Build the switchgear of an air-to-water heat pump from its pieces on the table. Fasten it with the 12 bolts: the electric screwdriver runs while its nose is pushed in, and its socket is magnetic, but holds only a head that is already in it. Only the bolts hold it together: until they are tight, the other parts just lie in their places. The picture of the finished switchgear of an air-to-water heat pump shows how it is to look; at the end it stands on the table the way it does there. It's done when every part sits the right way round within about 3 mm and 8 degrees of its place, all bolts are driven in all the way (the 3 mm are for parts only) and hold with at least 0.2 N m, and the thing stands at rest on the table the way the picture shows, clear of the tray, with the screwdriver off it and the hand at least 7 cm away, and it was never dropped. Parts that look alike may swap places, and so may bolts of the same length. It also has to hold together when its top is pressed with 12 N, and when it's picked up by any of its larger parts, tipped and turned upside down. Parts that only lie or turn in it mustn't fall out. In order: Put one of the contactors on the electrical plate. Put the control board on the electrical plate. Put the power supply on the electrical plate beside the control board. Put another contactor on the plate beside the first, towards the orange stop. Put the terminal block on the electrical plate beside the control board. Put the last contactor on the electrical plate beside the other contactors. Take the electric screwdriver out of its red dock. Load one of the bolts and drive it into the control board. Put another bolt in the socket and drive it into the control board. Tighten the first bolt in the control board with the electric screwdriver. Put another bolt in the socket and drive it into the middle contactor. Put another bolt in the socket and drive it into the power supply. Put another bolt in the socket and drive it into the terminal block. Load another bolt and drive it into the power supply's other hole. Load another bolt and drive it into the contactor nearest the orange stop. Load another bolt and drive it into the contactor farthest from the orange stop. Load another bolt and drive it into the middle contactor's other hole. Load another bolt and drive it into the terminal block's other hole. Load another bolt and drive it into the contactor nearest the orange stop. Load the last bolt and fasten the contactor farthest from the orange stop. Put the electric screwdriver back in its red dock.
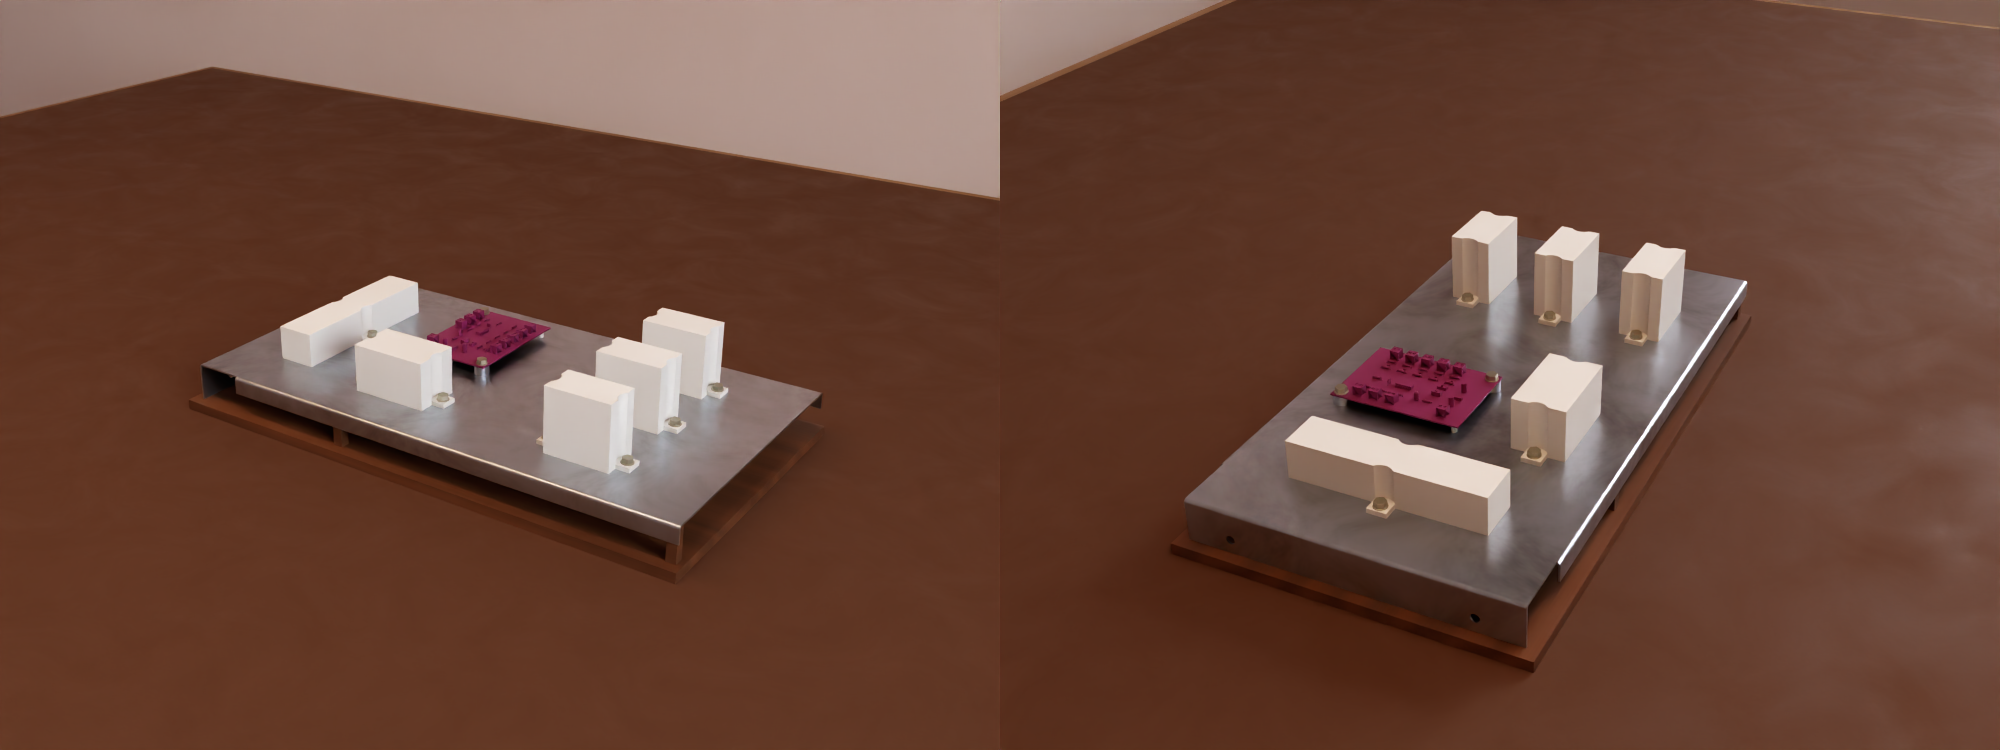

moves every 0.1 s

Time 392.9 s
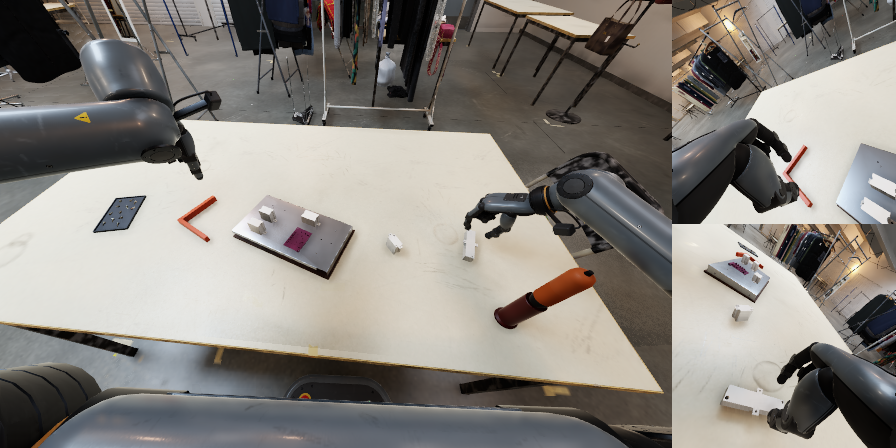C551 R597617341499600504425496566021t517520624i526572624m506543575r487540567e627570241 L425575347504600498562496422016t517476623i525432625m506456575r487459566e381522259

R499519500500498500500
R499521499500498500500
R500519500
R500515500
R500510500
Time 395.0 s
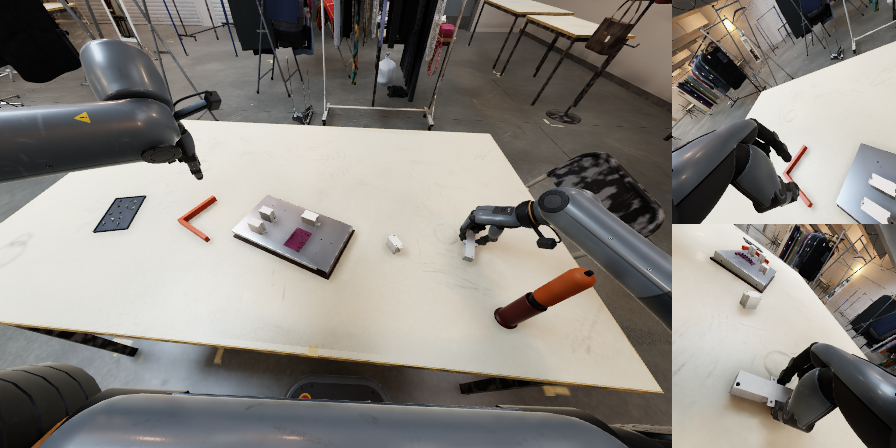C551 R597628341498600504424496565006t516530623i525563625m506543573r487540565e625576242 L425575347504600498562496422016t517476623i525432625m506456575r487459566e381522259

R500496500i499488496m500500497r500500497
R500491500m500500497r500500497
R500488500m500500497r500500497
R500487499m500500497r500500497
R500487499m500500497
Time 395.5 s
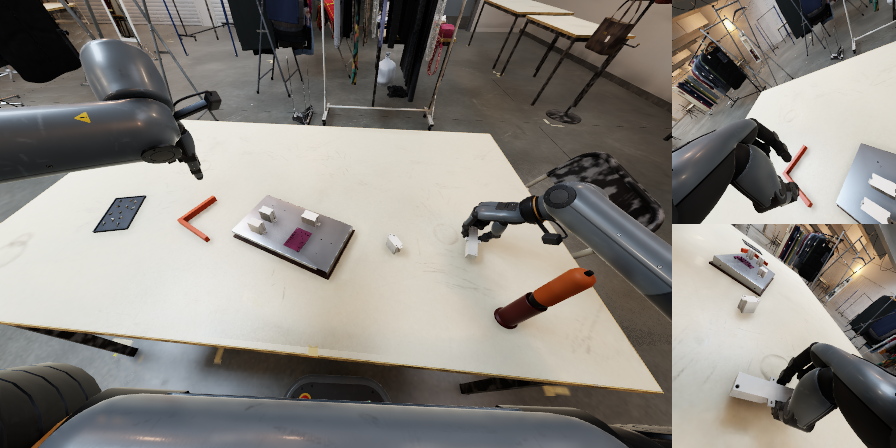C551 R597623341499600504424496565006t516531623i525563625m506544568r487540560e626574242 L425575347504600498562496422016t517476623i525432625m506456575r487459566e381522259

R500489499m500500497r500501497
R500494499m500500497
hold
R500499500m500501498r500501499
hold
Rm500501499r500501499
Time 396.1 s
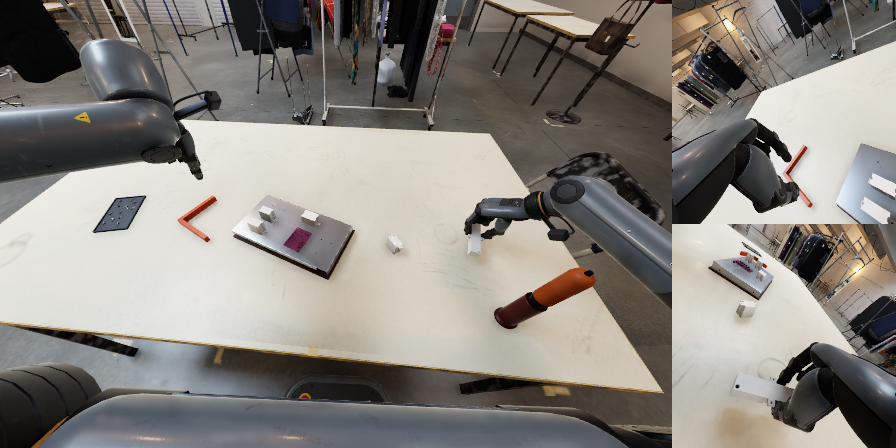C551 R597620340498600504424496565007t516531623i525563625m506545563r486542556e627573242 L425575347504600498562496422016t517476623i525432625m506456575r487459566e381522259

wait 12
Rt503513496
hold
hold
hold
hold
hold
Rt504513497
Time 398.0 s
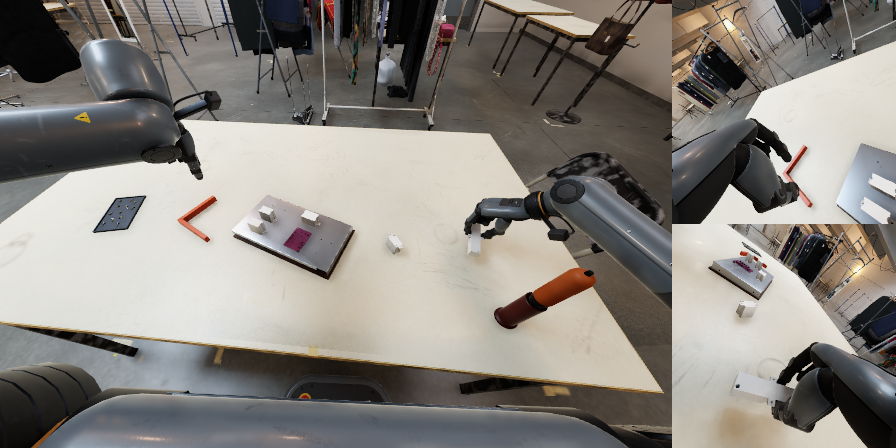C551 R597620340498600504424496565006t516531623i525563625m506545563r486543556e627573242 L425575347504600498562496422016t517476623i525432625m506456575r487459566e381522259

hold
hold
Rt503513496
hold
hold
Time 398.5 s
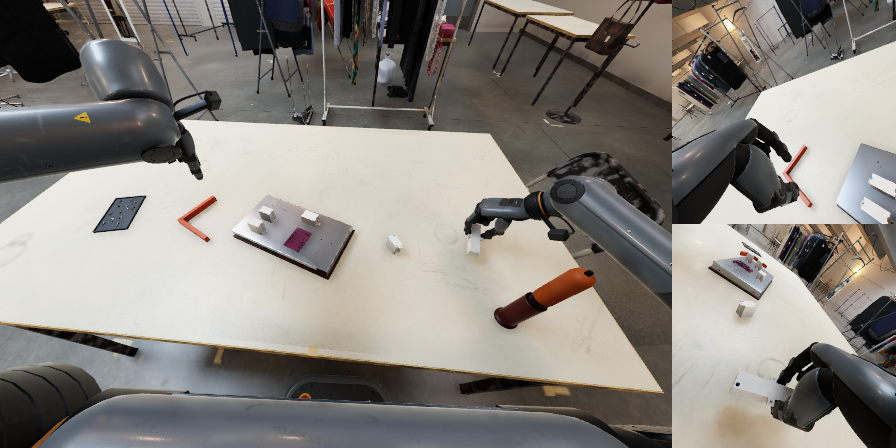C551 R597620340498600504424496565007t517531623i525563625m506545563r486543556e627573242 L425575347504600498562496422016t517476623i525432625m506456575r487459566e381522259

hold
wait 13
Rt502513496
hold
hold
hold
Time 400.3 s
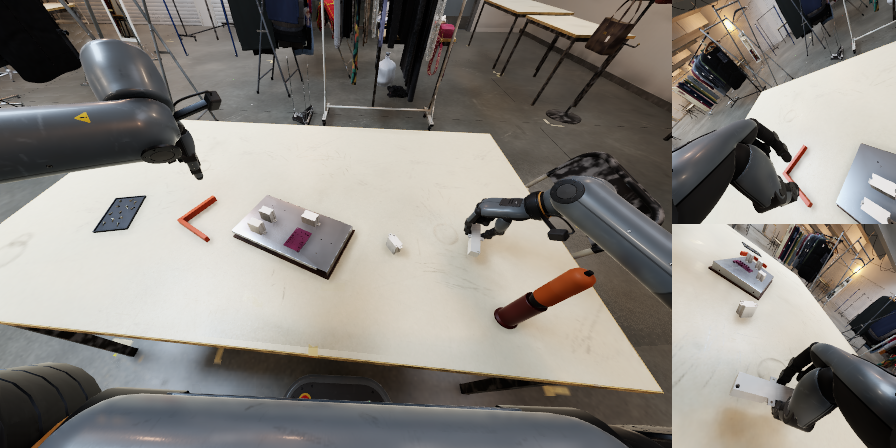C551 R597620340498600504424496565006t516531623i525563625m506545563r486543556e627573242 L425575347504600498562496422016t517476623i525432625m506456575r487459566e381522259

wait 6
Rt504513497
hold
hold
Rt503513496
hold
